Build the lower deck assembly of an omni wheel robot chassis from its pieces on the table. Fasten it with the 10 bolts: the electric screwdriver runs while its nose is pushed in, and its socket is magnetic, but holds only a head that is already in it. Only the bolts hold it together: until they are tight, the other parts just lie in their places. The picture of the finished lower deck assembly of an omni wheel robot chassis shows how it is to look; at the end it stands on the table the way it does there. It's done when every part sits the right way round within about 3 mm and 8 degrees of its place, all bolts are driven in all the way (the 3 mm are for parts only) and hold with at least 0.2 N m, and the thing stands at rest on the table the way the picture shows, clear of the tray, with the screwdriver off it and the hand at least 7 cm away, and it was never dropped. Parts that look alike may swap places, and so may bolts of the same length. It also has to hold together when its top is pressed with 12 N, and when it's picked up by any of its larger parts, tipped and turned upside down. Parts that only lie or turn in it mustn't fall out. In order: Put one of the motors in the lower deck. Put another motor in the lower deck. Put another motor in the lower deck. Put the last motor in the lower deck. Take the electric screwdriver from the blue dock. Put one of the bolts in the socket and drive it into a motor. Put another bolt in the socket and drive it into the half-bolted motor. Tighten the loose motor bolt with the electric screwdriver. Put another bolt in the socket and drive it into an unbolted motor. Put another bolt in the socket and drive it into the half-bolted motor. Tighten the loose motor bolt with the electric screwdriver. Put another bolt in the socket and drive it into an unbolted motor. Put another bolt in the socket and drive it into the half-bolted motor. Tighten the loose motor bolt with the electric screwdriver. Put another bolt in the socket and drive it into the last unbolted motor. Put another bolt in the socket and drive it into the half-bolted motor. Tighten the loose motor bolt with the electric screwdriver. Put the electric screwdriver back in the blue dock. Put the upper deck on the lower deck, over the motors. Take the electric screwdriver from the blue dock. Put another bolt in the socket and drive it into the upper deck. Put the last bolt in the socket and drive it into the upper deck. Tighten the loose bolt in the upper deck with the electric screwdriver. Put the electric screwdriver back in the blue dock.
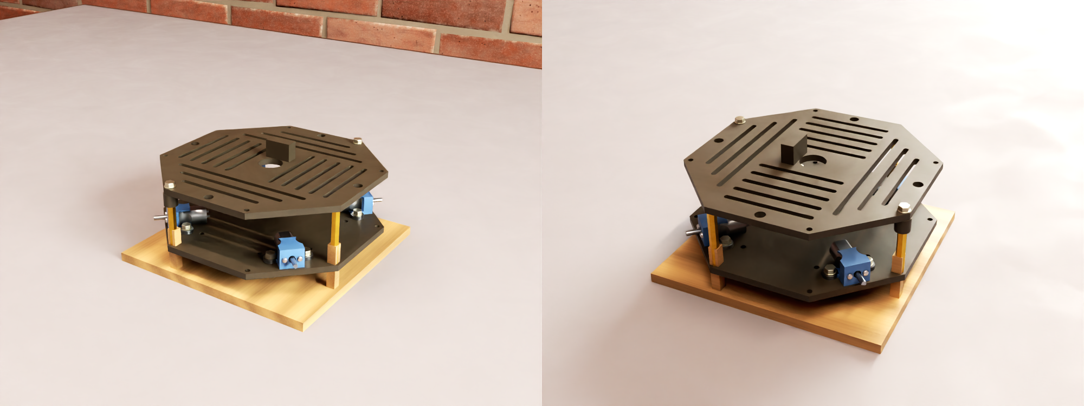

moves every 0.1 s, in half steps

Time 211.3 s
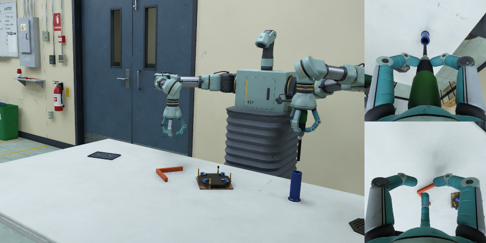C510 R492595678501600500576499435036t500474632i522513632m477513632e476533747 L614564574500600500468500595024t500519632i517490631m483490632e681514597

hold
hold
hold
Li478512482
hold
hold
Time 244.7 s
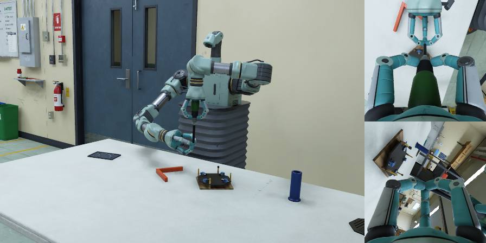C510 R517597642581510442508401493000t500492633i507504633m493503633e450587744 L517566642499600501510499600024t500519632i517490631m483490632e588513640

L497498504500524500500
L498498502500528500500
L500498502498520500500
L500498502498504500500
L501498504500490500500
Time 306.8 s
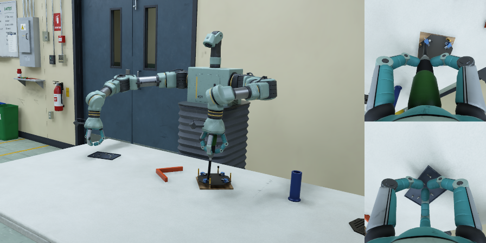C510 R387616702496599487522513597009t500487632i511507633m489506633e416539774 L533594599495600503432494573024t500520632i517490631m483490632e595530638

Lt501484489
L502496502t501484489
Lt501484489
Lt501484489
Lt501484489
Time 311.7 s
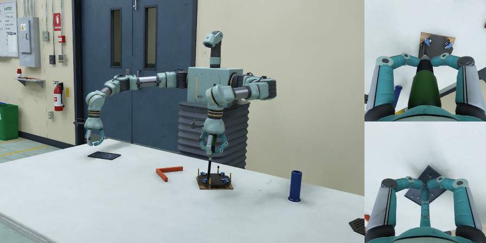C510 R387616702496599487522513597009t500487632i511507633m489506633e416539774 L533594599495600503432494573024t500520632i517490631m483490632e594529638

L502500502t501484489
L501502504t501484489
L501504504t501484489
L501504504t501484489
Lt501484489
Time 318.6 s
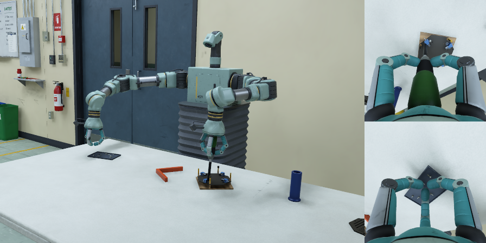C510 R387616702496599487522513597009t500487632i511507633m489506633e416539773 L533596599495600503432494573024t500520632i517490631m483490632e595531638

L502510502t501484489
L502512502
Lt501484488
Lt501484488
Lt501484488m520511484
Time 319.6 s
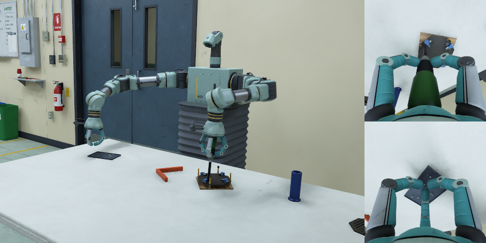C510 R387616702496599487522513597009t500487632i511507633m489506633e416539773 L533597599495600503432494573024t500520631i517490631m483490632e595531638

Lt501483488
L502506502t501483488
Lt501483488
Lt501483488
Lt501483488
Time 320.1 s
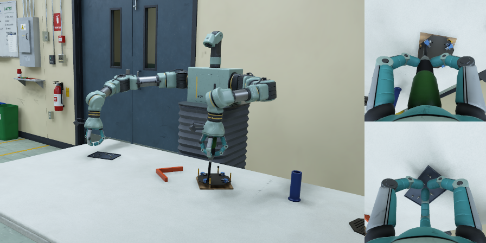C510 R387616702496599487522513597009t500487632i511507633m489506633e416539773 L533597599495600503432494573024t500520631i517490631m483490632e595531638

Lt501483488
Lt501483488
Lt501483488
Lt501483488
Lt501483488
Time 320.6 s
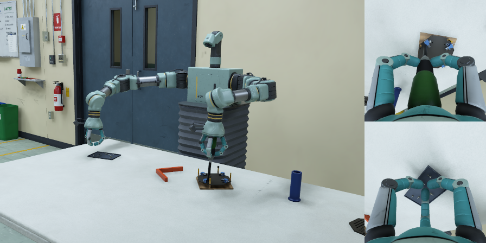C510 R387616702496599487522513597009t500487632i511507633m489506633e416539773 L533597599495600503432494573024t500520631i517490631m483490632e594531638

Lt501483488
L504502503t501483488
L504498503t501484488
L502494502t501484488
L502494502t501483488
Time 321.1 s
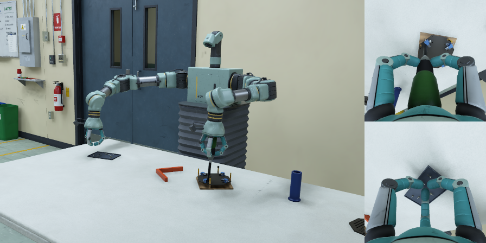C510 R387616702496599487522513597009t500487632i511507633m489506633e416539773 L533597599495600503432494573024t500520631i517490631m483490632e595531638

Lt501483488
Lt501483488
Lt501484488i478514481
Lt501484489i478514482
Lt501484489
Lt501484489i478514481m519511485
Lt501484489
Lt501484489
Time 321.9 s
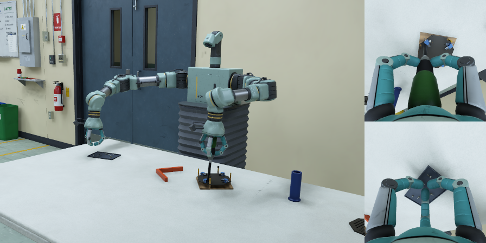C510 R387616702496599487522513597009t500487632i511507633m489506633e416539773 L533597599495600503432494573024t500520631i517490631m483490632e595531638

Lt501484489
Lt501484489
Lt501484489
Lt501484489
Lt501484489
Lt501484489
Lt501484489
Lt500488493i483511488m514508490
L502500502t500496498i494504497m505503498
Lt500501500i501500500m499500500
Lt500502500i502499500m499499500
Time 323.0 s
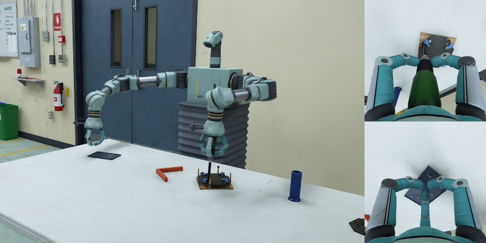C510 R387616702496599487522513597009t500487632i511507633m489506633e416539773 L533596599495600503432494573028t500522632i519489632m481489632e595531638

L502502502
hold
hold
L502502502t500500499
Li499501500
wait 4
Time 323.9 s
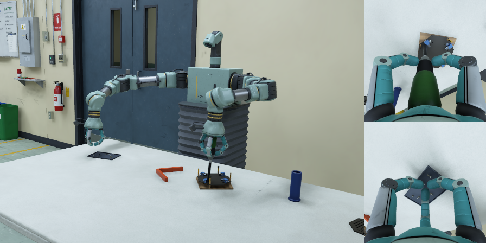C510 R387616702496599487522513597009t500487632i511507633m489506633e416539773 L533597599495600503432494573029t500522631i519489632m481489632e595531638

hold
Li499501499m501501499
Lt500502500i501500499m499500499
Lt500503500i502499499m498499499
Lm497498499
Lt500501500i502499500m498499500
Li501499501m498499501
Lt500500501
Lt500501501i501499501
L504502503
Lt500498501i500500501m501500501
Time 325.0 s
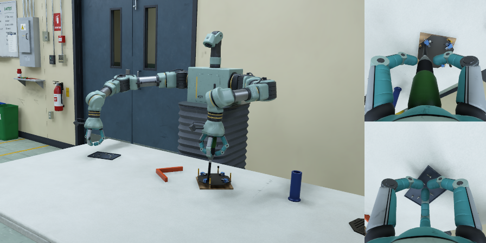C510 R387616702496599487522513597009t500487632i511507633m489506633e416539773 L533597599495600503432494573036t500526632i522487632m478487632e595531638

Lt500495501i492505501m508505501
Lt500495500m506503500
L502502502t500496500i496503500
Lt500500499i497501498
Lt500492495i487507491m513507491
Lt500485490i478512483m522512483
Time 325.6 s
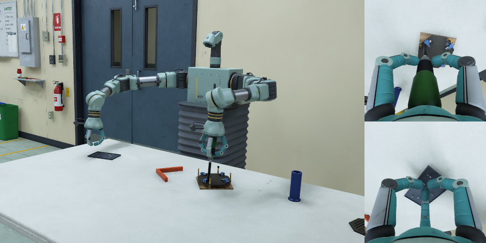C510 R387616702496599487522513597009t500487632i511507633m489506633e416539773 L533597599495600503432494573026t500521632i518489633m482490633e595531638

Lt500482487i475515477m525515477
Lt500483488i475514478m524514478
Lt500484489i476514479m524514479
Lm524513480
Li477514480m523513481
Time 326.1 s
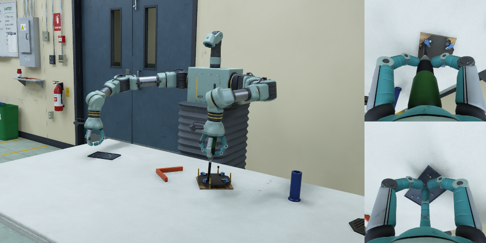C510 R387616702496599487522513597009t500487632i511507633m489506633e416539773 L533597599495600503432494573024t500520632i517490632m483490632e595531638

Lt500485490
L502502502i477513481
L502504502m522512482
L504510503t500486490i478513481
L504514503
L504518503
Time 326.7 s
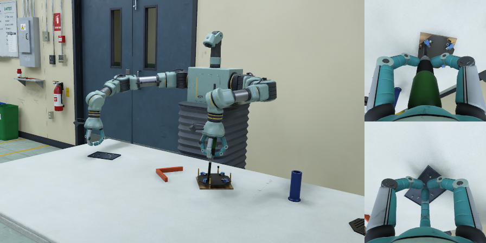C510 R387616702496599487522513597009t500487632i511507633m489506633e416539773 L533598599495600503432494573024t500520632i517490632m483490632e595531638

L504518503t500486491
L504518503
hold
hold
hold
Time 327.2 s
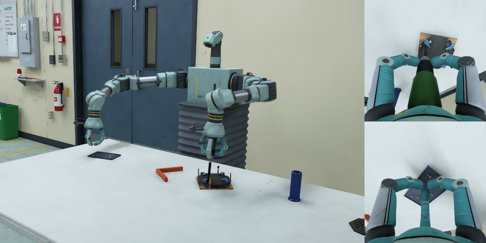C510 R387616702496599487522513597009t500487632i511507633m489506633e416539773 L533598600494600502432494573024t500520631i517490632m483490632e595532638

hold
hold
L504518503
hold
hold
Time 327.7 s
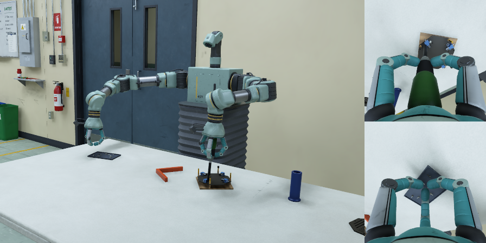C510 R387616702496599487522513597009t500487632i511507633m489506633e416539773 L533598600494600502432494573024t500520631i517490632m483490632e595532638

hold
hold
hold
hold
hold
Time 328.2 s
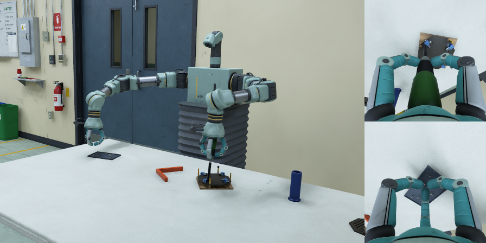C510 R387616702496599487522513597009t500487632i511507633m489506633e416539773 L533598599494600502432494573024t500520631i517490632m483491632e595532638

L502518502m523512482
hold
Lt500485490m522513481
L504518503i480516482m525509481
Li480515482m524511481
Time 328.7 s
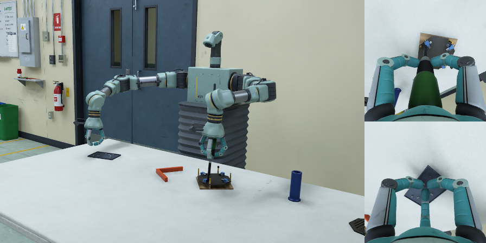C510 R387616702496599487522513597009t500487632i511507633m489506633e416539773 L533598599494600502432495573024t500520631i515488632m482492632e594532638

hold
hold
hold
hold
hold
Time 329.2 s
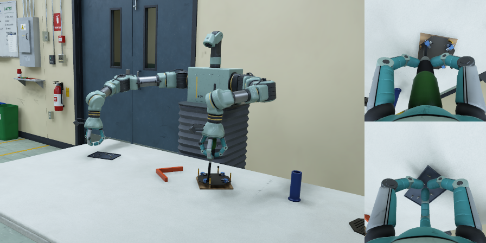C510 R387616702496599487522513597009t500487632i511507633m489506633e416539773 L533598599494600502432494573024t500520631i515488632m482492632e594532638

hold
hold
hold
hold
hold
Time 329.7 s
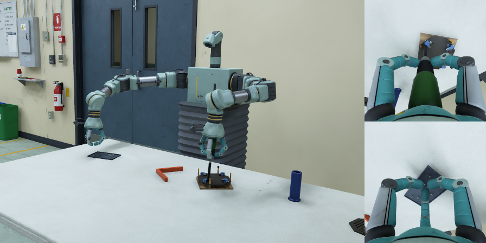C510 R387616702496599487522513597009t500487632i511507633m489506633e416539773 L533598599494600502432494573024t500520631i515488632m482492632e594532638

hold
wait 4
L504516503
L504512503
L504508503
L504502503
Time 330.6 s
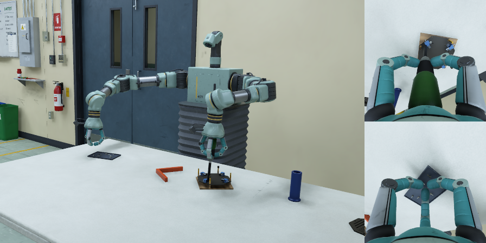C510 R387616702496599487522513597009t500487632i511507633m489506633e416539773 L533598599494600502432494573024t500520631i515488632m482492632e594532638

L506498503
L506494503
hold
L503498505m523511482
hold
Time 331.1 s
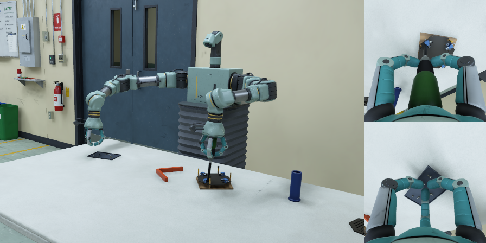C510 R387616702496599487522513597009t500487632i511507633m489506633e416539773 L533597599494600503432494573024t500520632i516489632m482492632e595531638

hold
hold
hold
hold
Lt500486490
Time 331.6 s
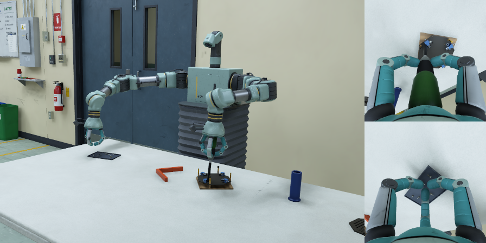C510 R387616702496599487522513597009t500487632i511507633m489506633e416539773 L533597599494600502432494573024t500520632i516489632m482492632e595531638

hold
hold
hold
hold
hold
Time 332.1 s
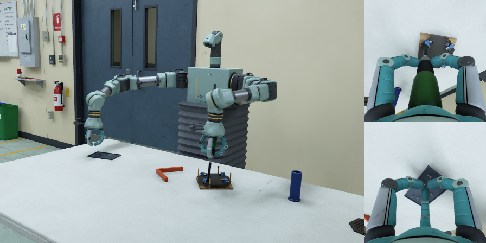C510 R387616702496599487522513597009t500487632i511507633m489506633e416539773 L533597599494600502432494573024t500520632i516489632m482492632e595531638

hold
hold
hold
hold
Li479514482
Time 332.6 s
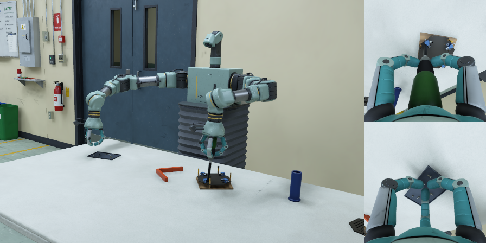C510 R387616702496599487522513597009t500487632i511507633m489506633e416539773 L533597599494600502432494573024t500520632i516489632m482492632e595531638

hold
hold
hold
hold
hold
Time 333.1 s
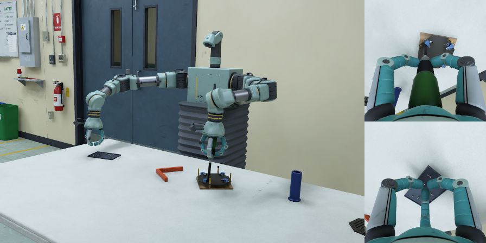C510 R387616702496599487522513597009t500487632i511507633m489506633e416539773 L533597599494600502432494573024t500520631i516489632m482492632e595531638

hold
hold
hold
hold
L505500505500500500500
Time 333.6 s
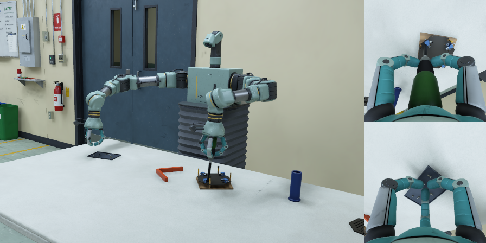C510 R387616702496599487522513597009t500487632i511507633m489506633e416539773 L533597599494600502432494573024t500520631i516489632m482492632e595531638

L511500508497500506500
L518500511494500513500
L529504518487498524500
L538506523484498534500
L544508526480498541500
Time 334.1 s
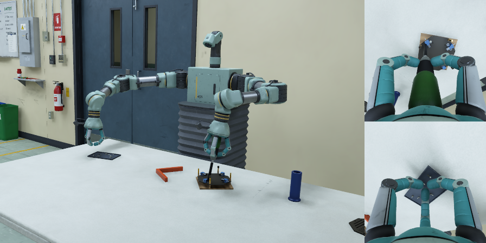C510 R387616702496599487522513597009t500487632i511507633m489506633e416539773 L537598601481598495433491573024t500520632i516489632m482492632e607534640

L548510527478498543500
L544510526478498541500
L536508523481498535500
L527498519487498526500t500485490
L516484513493500515500
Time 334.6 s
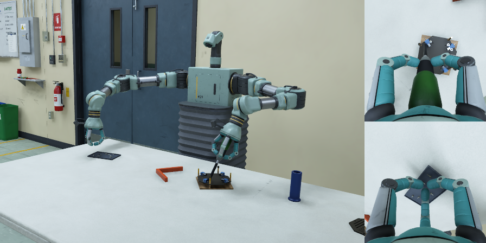C510 R388616702496599487522513597009t500487632i511507633m489506633e416539773 L544599605459589482434484574024t500520632i516489632m482493632e630540647

L502466511495504503500
L489452506497512491500
L471448505498524475500i479513482
L453448502499534459500m522511483
L437450499499546447500
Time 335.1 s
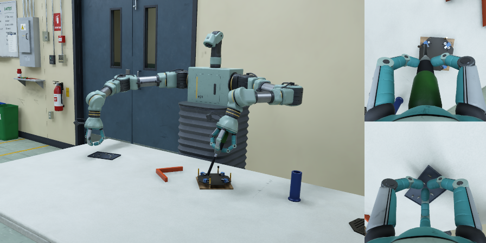C510 R388616702496599487522513597009t500487632i511507633m489506633e416539773 L539592606468594486444493582024t500520632i515488632m482493632e626536645

L425456501503554440500
L425468501504554442500
L432484504506550446500i480514482
L449502503506538458500
L467518502505528472500
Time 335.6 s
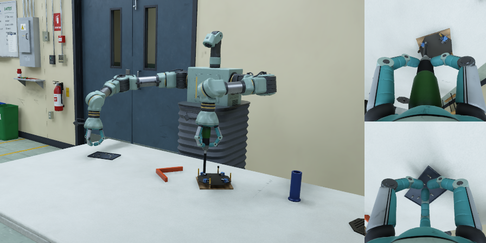C510 R387617702496599487522513597009t500487632i511507633m489506633e416539773 L527589606500600495474505596024t500520632i515489632m482493632e594525639

L484524501503516484500
L494522501
L500514500
hold
L502500502
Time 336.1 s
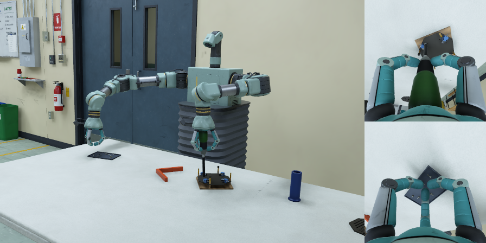C510 R387616702496599487522513597009t500487632i511507633m489506633e416539774 L526593606504600496479505598024t500520632i515489632m482493632e587526639

Lm523510483
hold
hold
hold
hold
hold
hold
hold
hold
hold
hold
hold
Lm522510483
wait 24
L502498502
L504502501500496500500
L504508499500494500500
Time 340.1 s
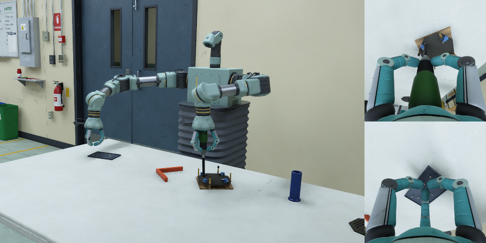C510 R387616702496599487522513597009t500487632i511507633m489506633e416539774 L525593606504600496478505597024t500520632i516489632m482493632e587526639

L504510499500494500500
L504508501
L504506501
L504502501500494502500
L504500501498480502500
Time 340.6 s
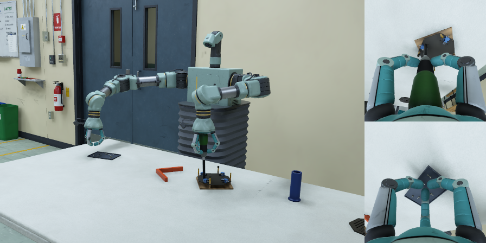C510 R387616702496599487522513597009t500487632i511507633m489506633e416539774 L526596605504600496475505597024t500520632i516489632m482493632e587527639

L504498501498464502500
L504498503496446501500
L503498505495434503500
L501498504495424503500
L501498504495416503500
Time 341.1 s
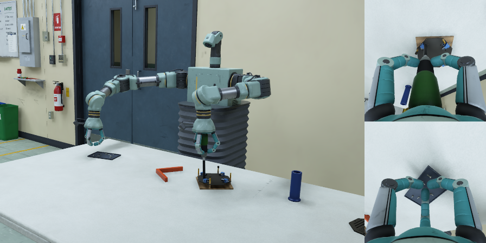C510 R387616702496599487522513597009t500487632i511507633m489506633e416539774 L526596605504600495443507582024t500520632i516489632m482493632e588529638

L499498504495414503500
L499498504495412503500m522511483
L500498502495416503500
L502496500495420503500
L504496503495426503500
